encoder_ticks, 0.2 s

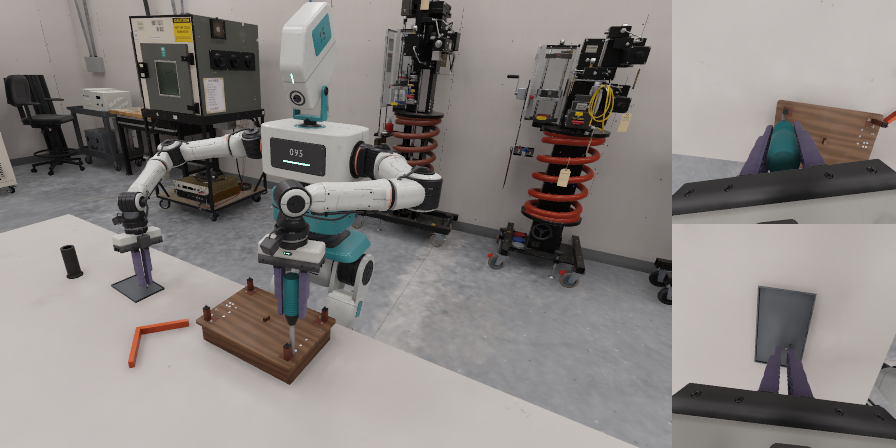R joints 70 65 -88 93 -96 66 124, 477 -357 31, 10 13 -99, -99 12 -9, 11. L joints 94 42 -90 83 -87 92 56, 532 248 193, 0 -1 -100, 26 -97 1, 37. Torso joints 355. Base. Camera 1070 628 687, -81 -42 -40, -48 88 4
2847,2787,1045,3107,959,2799,3464,11,3117,2525,1020,2995,1055,3099,2690,37,355,0,0,2048

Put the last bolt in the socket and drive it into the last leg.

2851,2779,1044,3105,952,2817,3264,11,3114,2525,1017,2997,1049,3093,2691,0,355,0,0,2048
